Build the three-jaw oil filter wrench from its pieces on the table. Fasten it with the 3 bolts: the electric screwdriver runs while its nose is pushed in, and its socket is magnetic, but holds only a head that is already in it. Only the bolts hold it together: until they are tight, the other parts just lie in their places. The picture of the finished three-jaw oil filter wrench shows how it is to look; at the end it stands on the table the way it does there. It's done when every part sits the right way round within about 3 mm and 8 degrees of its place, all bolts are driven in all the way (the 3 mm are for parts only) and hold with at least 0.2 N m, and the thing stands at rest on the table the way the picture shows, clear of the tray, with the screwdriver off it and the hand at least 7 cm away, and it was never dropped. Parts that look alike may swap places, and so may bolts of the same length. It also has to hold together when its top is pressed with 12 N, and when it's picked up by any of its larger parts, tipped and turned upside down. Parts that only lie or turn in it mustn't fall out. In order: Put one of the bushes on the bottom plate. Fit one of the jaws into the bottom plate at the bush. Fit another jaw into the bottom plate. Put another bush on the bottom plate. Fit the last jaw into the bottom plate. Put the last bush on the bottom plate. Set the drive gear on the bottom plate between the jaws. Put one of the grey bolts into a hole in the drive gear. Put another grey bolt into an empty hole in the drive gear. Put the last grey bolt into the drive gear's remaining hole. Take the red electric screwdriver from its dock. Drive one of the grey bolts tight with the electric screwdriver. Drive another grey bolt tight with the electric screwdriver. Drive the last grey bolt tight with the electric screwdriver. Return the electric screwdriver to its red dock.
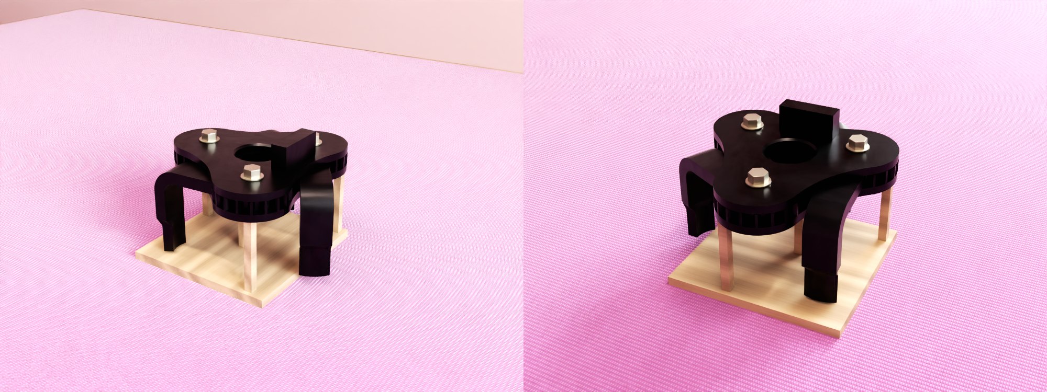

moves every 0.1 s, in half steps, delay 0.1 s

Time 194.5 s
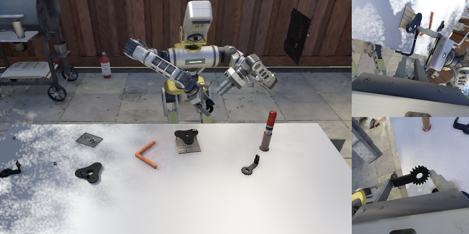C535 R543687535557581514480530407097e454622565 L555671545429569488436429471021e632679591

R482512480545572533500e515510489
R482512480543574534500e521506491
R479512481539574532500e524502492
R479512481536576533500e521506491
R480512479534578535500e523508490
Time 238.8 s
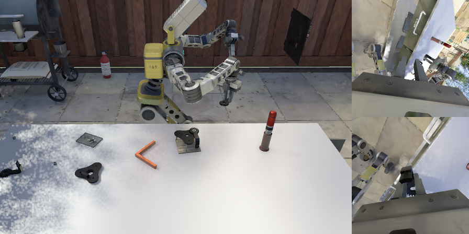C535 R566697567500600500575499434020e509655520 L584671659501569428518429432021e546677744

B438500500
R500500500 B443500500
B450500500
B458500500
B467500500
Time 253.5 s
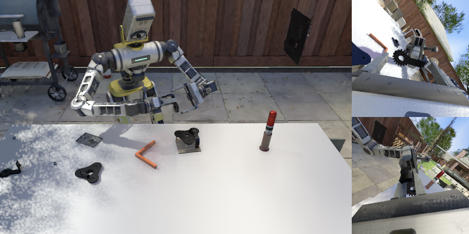C535 R501679540589507544536429439020e385687539 L502680538417506444457430557110e541708633

L481502488
L490500494
hold
L500500500
L500500500500500500460
L500500500500500500460
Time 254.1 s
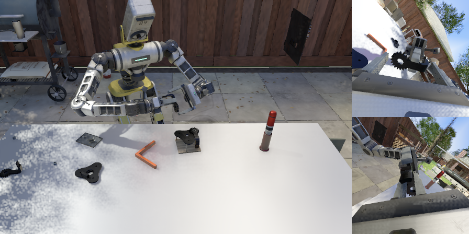C535 R501679540589507544536429439020e385687539 L499680536417506444457430557110e540708632

L500500500500500500460
L500500500500500500490
L500500500500500500490
L500500500500500500490
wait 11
R500500500500500500514
R500500500500500500513
hold
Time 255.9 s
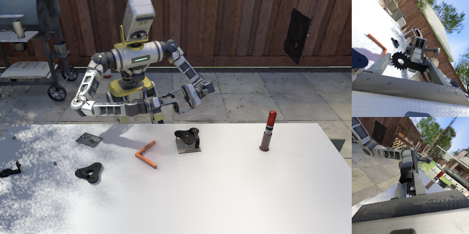C535 R501679540589507544536429439032e385687539 L500680536417506444457430557097e540708632

hold
R497500501
R490500498
R481500493
R469498486
R459498480
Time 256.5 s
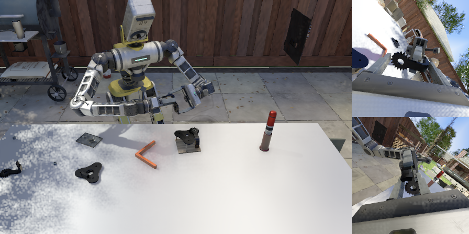C535 R498679539589507544536429439033e381686540 L500680536417506444457430557097e540708632

R451498477
R449498476
R451496477
R457498479
R468498483
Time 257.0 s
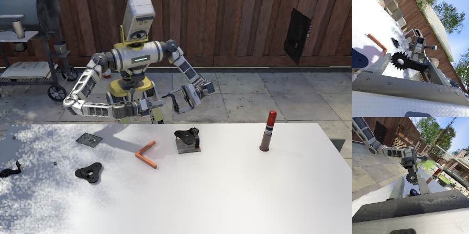C535 R485678533589507544535429439033e372685542 L500680536417506444457430557097e540708632

R479498488
R490500494
hold
hold
hold
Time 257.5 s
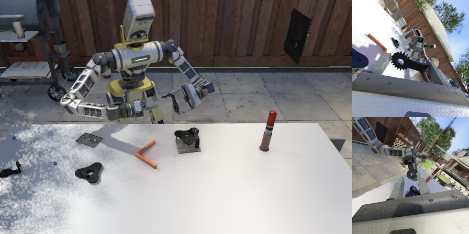C535 R481678530589507544536429439033e371685542 L500680536417506444457430557097e540708632

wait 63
R494500500499500502504
R483504500502500505500e481486504
R461510500505502510497
R435514501508504518500
R414520501512504524500
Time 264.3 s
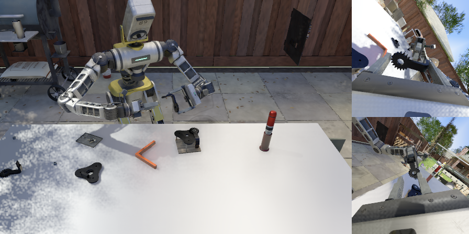C535 R475680530589511544539433437034e363681545 L500680536417506444457430557097e540708632

R401524500513506528500
R397524499512508530500
R397526499512508530500
R397528499512508530500
R396526496513510528500
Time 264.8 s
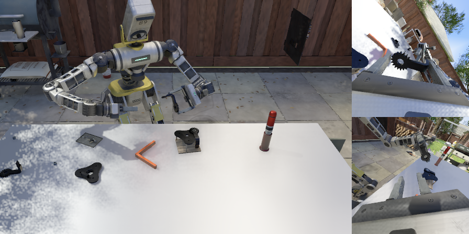C535 R448686530587530539549453427034e343669556 L500680536417506444457430557097e540708632

R394526495513512528500
R393524495512512530500
R394524495512514530500
R396524498513516528500
R396524498511516528500e476462546
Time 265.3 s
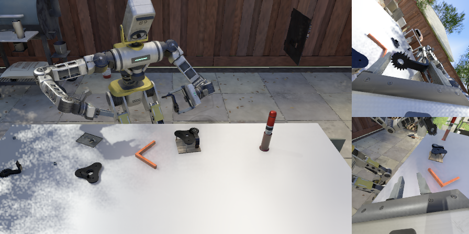C535 R418693529580549533549477416034e332655570 L500680536417506444457430557097e540708632

R398522497509516527500
R398522497509518527500
R394526497509518527500
R392526497510520525500
R392526501508522524500
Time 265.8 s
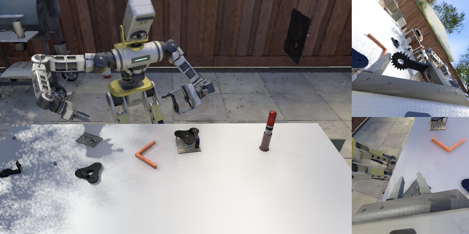C535 R389700528571566525537496407034e328645582 L500680536417506444457430557097e540708632

R393524499507522526500
R394522495507522526500 L499498502
R395524494506524524500
R394524495504524523500
R394524495504524523500
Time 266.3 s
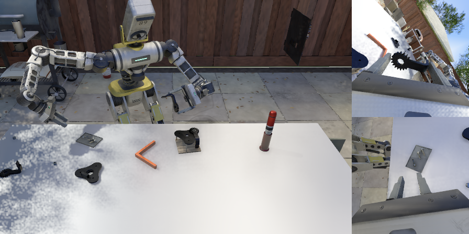C535 R360706527559580515515508401034e328639588 L499680536417506444457430557097e540708632

R394524497502526522500
R396524498501526520500
R396522498501526520500
R394522495501528520500
R394522495500528522500
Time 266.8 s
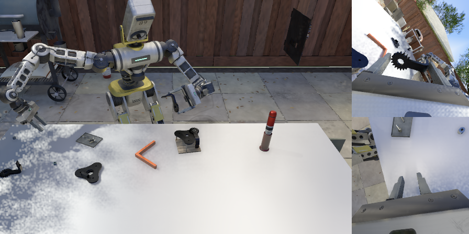C535 R330712526544589504488510401034e328638588 L499680536417506444457430557097e540708632

R394522497498528521500
R392522497497528518500
R395520494496528516500
R404520493497526514500
R422516496496522511500
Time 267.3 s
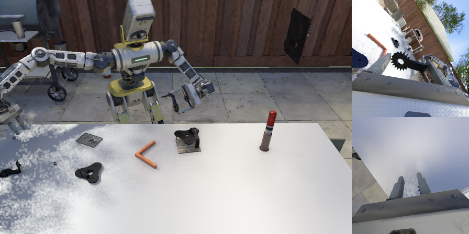C535 R301718525529596493461505408034e328644583 L499680536417506444457430557097e540708632

R448512497496516509500
R470506499498508506500
R487502499
hold
hold
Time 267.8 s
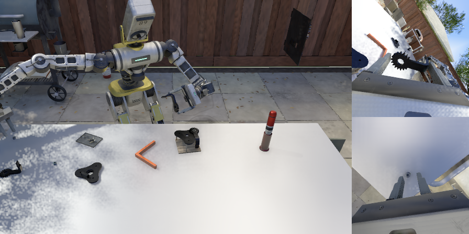C535 R291720525523597488452501412034e328648580 L499680536417506444457430557097e540708632

hold
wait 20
R504506501
R510514502500502500500
R513524505
R512530507
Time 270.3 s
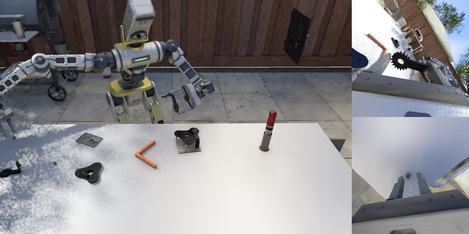C535 R292722525522597488451500413034e328647582 L499680536417506444457430557097e540708632

R509530504
R504524501
R502516501
R500506500499500502500
R500500500
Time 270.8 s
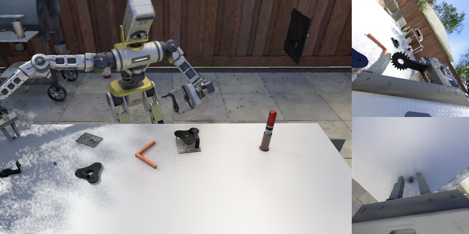C535 R294729526522597488451500413034e328648581 L499680536417506444457430557097e540708632

hold
hold
R500500500500500500466
hold
hold
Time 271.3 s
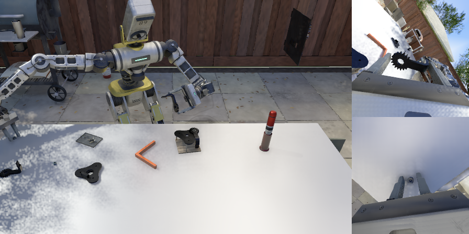C535 R294728526522597488451500413016e328648582 L499680536417506444457430557097e540708632

hold
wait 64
Re498506506
Re494512510
Re493516512
Re493516512
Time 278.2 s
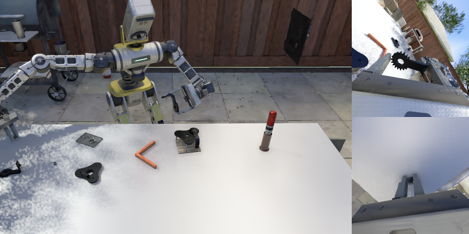C535 R294728526522597488451500413015e327650583 L499680536417506444457430557097e541708632

Re493516512
Re494516510
Re494518510
Re494520510
Re496520509
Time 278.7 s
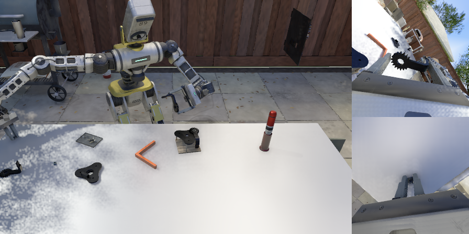C535 R294728526522597488451500413015e325654587 L499680536417506444457430557097e541708632

Re496520509 Le492502499
Re496520509
R500492500 L503498503501500496500e503488503
R499480502e497504507 L510504508509500488500
R501456498 L521498523516500476500e536458512
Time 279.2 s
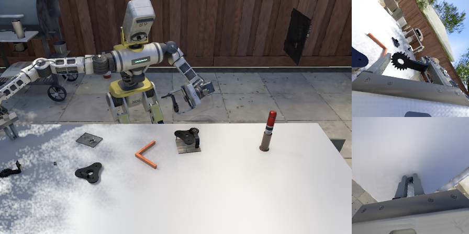C535 R294727526522597488451500413016e324657589 L500680537417508444455430556097e542707632

R505434493e498490510 L530506538527500463500
R517422483 L542498553533500448500
R533428470 L551504563541500439500
R553454452 L560498566545500434500
R569492439 L566500568548500433500
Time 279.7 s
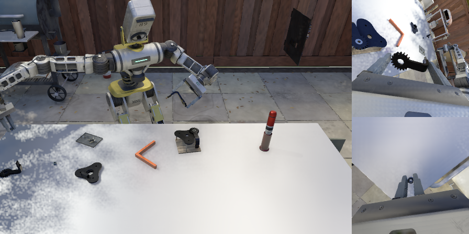C535 R299709521521597487451499413015e325653589 L511681550433559454426443536097e557686634

R580516439 L566498568548500433500e521396489
R585522452e502508484 L565494570545502434500e519384496
R594518474 L560492566541502439500e514386503
R598512495500498500500e495500519 L551492556537500448500e506402502
R599504515 L537492542528500461500e501426503
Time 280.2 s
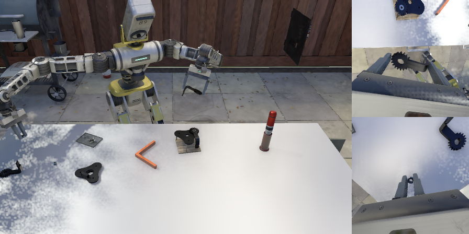C535 R323713509521597488451499413015e325653587 L528679568484598489403486520097e562657633

R599498526501498498500 L524494527518500477500e499454504
R598490534 L512494513509500488500
R596488540501498498500
R593484543 L500498500
R590482544501498498500
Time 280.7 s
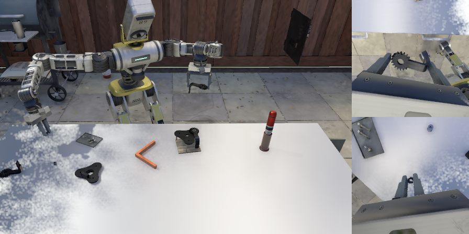C535 R350711517521597488453499412015e324651595 L533679573500600501402500519097e561651634

R590482546e499498514
R592484544501498498500 Le499496502
R596484540
R599482532500498500500
R599484526502496501500
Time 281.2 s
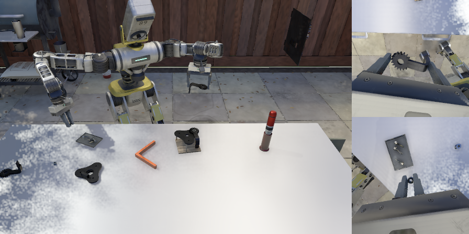C535 R376707528522597488454499411015e324650594 L533679573500600501402500519097e561650634

R601486522
R601484516501498498500
R601480509
R600480502501498498500
R600482496
